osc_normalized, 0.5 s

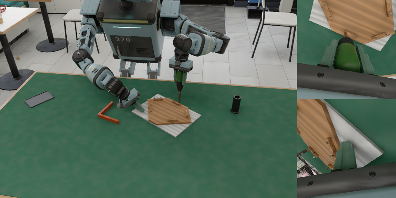R 555 152 781, -9 64 -76, 11 -76 -65, 0. L 485 345 934, 9 -3 -100, -36 -93 -1, 36. Base. Camera 1769 449 1752, -79 -17 -59, -18 98 -4

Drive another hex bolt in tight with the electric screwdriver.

[0.000, 0.000, 0.000, 0.000, 0.000, 0.000, 1.00, -0.003, -0.014, -0.008, 0.000, 0.000, 0.000, 0.59, 0.000, 0.000, 0.000]
